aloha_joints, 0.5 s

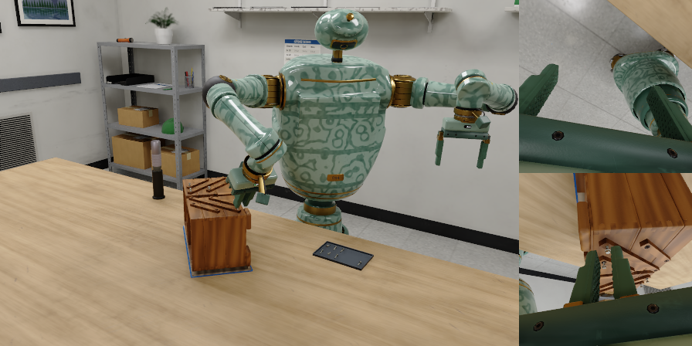R joints 110 37 -122 66 -120 135 -47, 492 -366 197, -54 -20 -82, 34 -94 0, 14. L joints 97 53 -76 112 140 -129 85, 455 249 273, -1 0 -100, -34 -94 0, 100. Torso joints 298. Base. Camera 1535 -492 626, -94 15 -32, 16 99 2
[1.695, 0.928, -1.323, 1.950, 2.445, -2.243, 1.488, 0.91, 1.915, 0.644, -2.122, 1.147, -2.088, 2.357, -0.822, 0.13, 0.298, 0.000, 0.000, 0.000]

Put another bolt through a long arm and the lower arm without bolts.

[1.694, 0.929, -1.322, 1.950, 2.444, -2.243, 1.486, 0.91, 1.966, 0.618, -2.041, 1.243, -1.923, 2.372, -1.125, 0.12, 0.298, 0.000, 0.000, 0.000]
